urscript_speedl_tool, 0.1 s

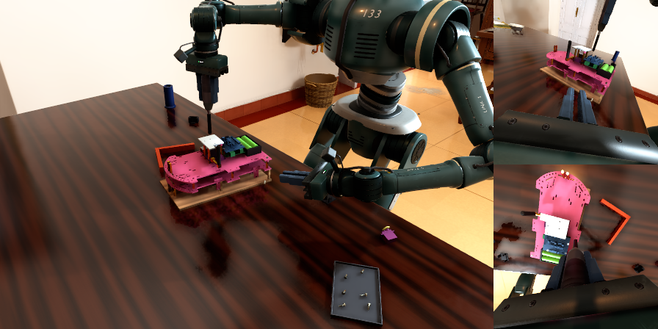R -109 396 1037, 0 100 -1, -85 0 52, 31. L 101 534 834, -83 22 51, 53 0 85, 9. Base. Camera 634, 0 51 86, 100 0 0

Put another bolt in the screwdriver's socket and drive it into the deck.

speedl(in_tool([-0.001, 0.005, 0.049, 0.00, 0.00, 0.00]), a=5) # right
rq_move(254) # right
speedl(in_tool([0.000, 0.000, 0.000, 0.00, 0.00, 0.00]), a=5) # left
rq_move(233) # left
set_base([0.000, 0.000, 0.00])
